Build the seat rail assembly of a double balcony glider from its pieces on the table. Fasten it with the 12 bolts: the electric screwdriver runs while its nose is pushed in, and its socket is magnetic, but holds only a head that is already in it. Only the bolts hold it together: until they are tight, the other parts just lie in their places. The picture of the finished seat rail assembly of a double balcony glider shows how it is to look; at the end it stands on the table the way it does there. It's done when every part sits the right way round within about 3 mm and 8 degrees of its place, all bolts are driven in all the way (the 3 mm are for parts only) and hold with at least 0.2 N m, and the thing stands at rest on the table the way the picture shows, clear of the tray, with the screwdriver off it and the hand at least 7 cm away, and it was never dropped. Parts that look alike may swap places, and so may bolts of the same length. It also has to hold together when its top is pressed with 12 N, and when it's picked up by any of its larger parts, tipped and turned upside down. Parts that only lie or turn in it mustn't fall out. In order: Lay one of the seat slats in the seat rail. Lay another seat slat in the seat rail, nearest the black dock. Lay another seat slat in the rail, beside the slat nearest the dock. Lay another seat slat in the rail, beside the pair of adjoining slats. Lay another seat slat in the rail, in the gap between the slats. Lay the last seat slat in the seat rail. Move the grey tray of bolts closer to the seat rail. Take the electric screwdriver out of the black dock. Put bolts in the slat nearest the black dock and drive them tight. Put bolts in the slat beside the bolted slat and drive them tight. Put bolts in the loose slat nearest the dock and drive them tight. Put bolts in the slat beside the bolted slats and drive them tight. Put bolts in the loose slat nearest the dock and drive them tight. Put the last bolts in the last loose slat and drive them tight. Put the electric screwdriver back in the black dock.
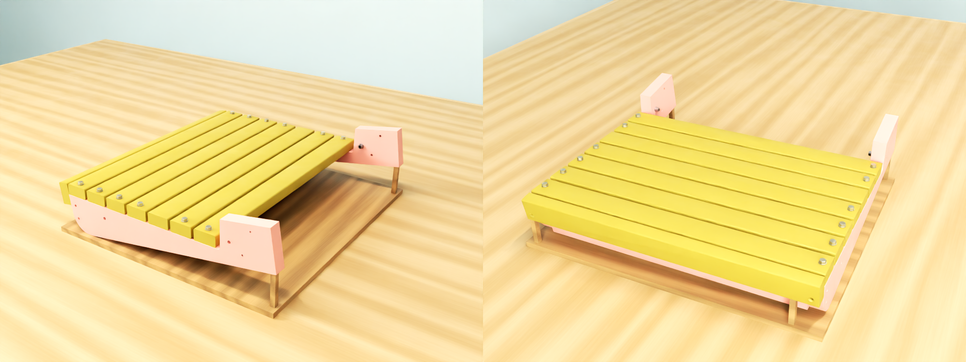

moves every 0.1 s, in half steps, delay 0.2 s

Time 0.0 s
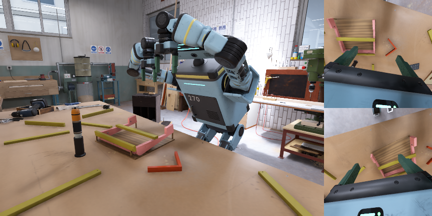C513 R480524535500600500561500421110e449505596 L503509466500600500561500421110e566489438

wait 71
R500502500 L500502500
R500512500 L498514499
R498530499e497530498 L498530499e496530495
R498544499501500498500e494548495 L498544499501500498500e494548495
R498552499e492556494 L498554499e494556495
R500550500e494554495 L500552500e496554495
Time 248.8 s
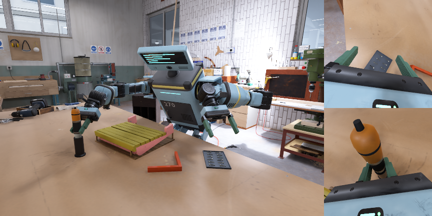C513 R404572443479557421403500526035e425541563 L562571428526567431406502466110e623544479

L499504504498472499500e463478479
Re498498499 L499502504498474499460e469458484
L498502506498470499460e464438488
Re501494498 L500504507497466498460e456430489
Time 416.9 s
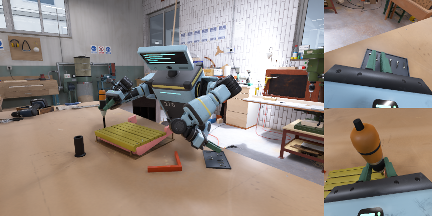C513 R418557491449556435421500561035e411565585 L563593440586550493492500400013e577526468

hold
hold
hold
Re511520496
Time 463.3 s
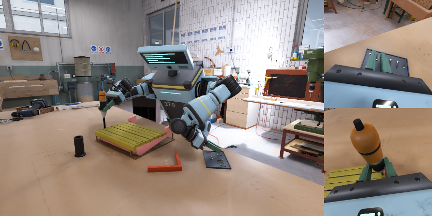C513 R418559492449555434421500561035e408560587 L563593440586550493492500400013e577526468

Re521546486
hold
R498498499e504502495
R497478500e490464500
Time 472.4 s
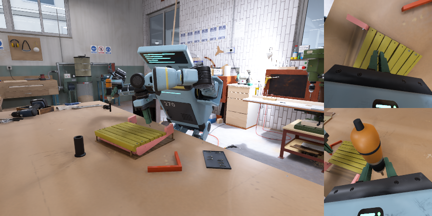C513 R415546539482556420402500522035e398552645 L477571475517599502454510412006e545516478

L398498545511510531500
L397500542511512531500
L394504542511512531500
L398506545511510531500
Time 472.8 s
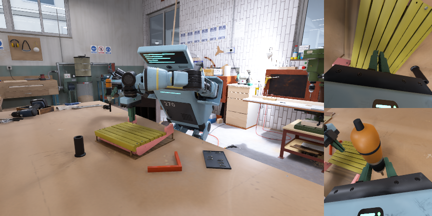C513 R415546539482556420402500522035e398552645 L454571485495599511445506417006e534521483

L405506545512510530500
L414508543509510527500
L426512537507508523500
L447518523507506518500
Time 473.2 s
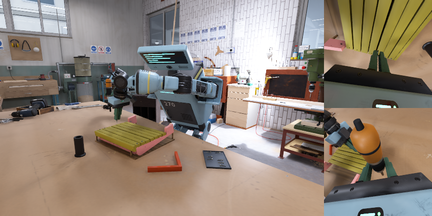C513 R415546539482556420402500522035e398552645 L433572495475595520437500422006e523527490

L469522511504504511500
L486516505
L496512502
L498510499
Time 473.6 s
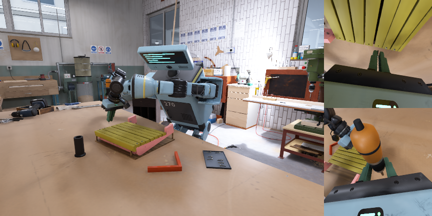C513 R415546538482556419402500522035e398552645 L425576498468592524435497424006e519531493

L498510499
L500508500
L500506500
L501506498
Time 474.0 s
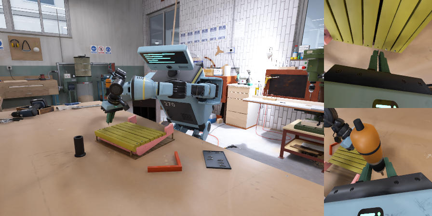C513 R415546539482556419402500522035e398552645 L425578498468592524435497424006e519532493

L500506500
L500504500
L500502500
hold
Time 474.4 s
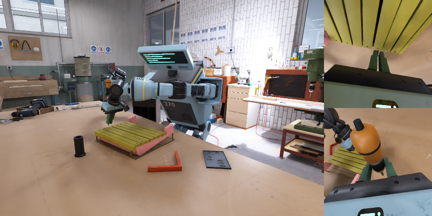C513 R415546539482556419402500522035e398552645 L425579498468592524435497424006e519533493

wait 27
L503502500
L504506501
L504506501
hold
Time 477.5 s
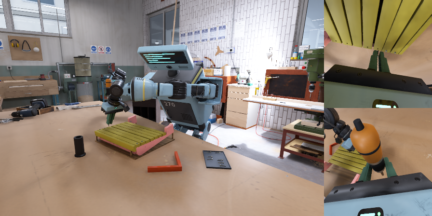C513 R415546539482556419402500522035e398552645 L425580498468592524435497424006e519533492

L502502501
hold
L501504498
hold
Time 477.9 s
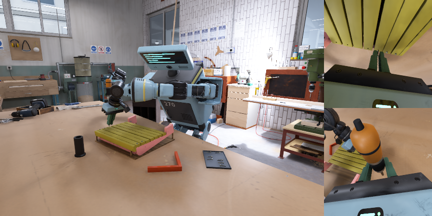C513 R415546539482556419402500522035e398552645 L425580498468592524435497424006e520533492

L500500500
hold
hold
hold
hold
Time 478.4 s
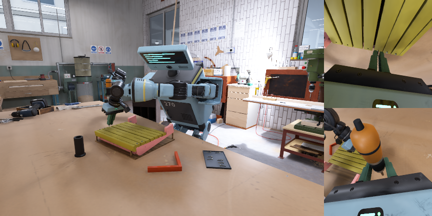C513 R415546539482556419402500522035e398552645 L425580498468592524435497424006e520533492

hold
hold
L501500498
hold
hold
hold
L500500500
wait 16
L499498502
L497498500
hold
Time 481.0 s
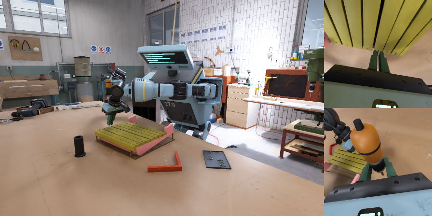C513 R415546539482556419402500522035e398552645 L425580498468592524435497424006e520533492

L499502502
hold
L500504500
L500506500
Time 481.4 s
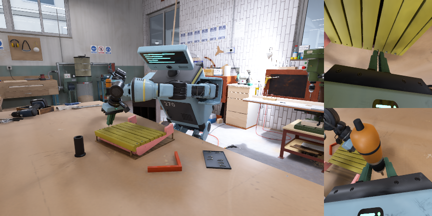C513 R415546539482556419402500522035e398552645 L425580498468592524435497424006e519533492

L500500500
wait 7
L500498500
hold
hold
hold
hold
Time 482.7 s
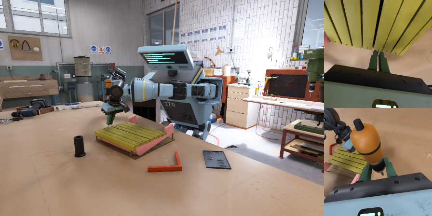C513 R415546539482556419402500522035e398552645 L425580498468592524435497424006e519533493

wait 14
L503500500
L506500499
hold
hold
hold
L500502500
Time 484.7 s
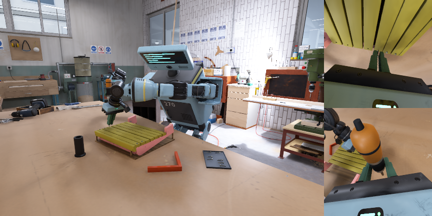C513 R415546539482556419402500522035e398552645 L426580498468592524435497424006e520533492

hold
L500502500
L500504500
L500506500
L500506500
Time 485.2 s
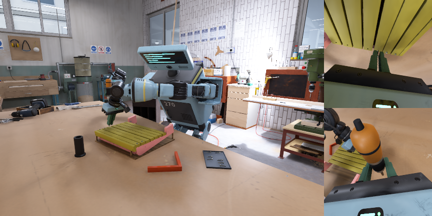C513 R415546539482556419402500522035e398552645 L425580498468592524435497424006e520533492

L502504501
hold
L500504503
L499506502
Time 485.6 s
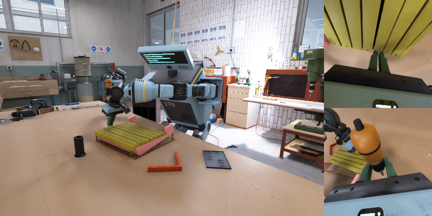C513 R415546539482556419402500522035e398552645 L426582498468592524435497424006e520534492

L499508502
L500506500
L502504501
hold
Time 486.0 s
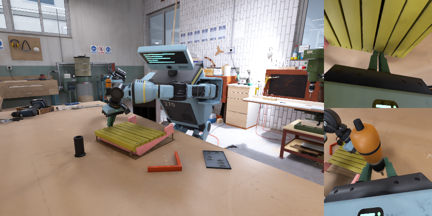C513 R415546539482556419402500522035e398552645 L425583498468592524435497424006e520535492

L500500500
hold
hold
hold
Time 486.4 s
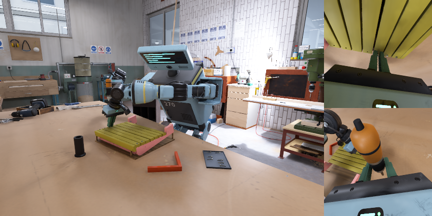C513 R415546539482556419402500522035e398552645 L425583498468592524435497424006e520535492

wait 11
L500500500500500500514
L500500500500500500505
hold
hold
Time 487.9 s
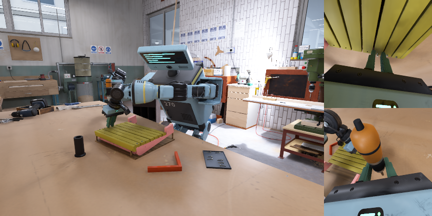C513 R415546539482556419402500522035e398552645 L425583498468592524435497424011e520535492

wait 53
L500498500
L502484501
L503470502499502502505
L518464493493508502500
L536468482486514505497
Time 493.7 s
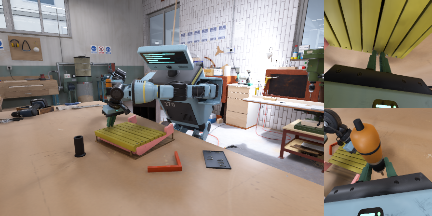C513 R415546538482556419402500522035e398552645 L426581499468592524435497424011e520533491

L552476472482520507500
L561482466478524509500
L562484465477526510500
L561484466476528509500
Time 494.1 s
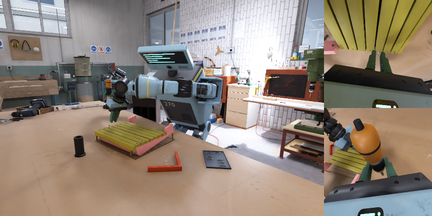C513 R415546539482556419402500522035e398552645 L434575494467593518427486433013e531528483

L561488463477528507500
L562492459477526507500
L562496459477526507500
L560496461476528509500
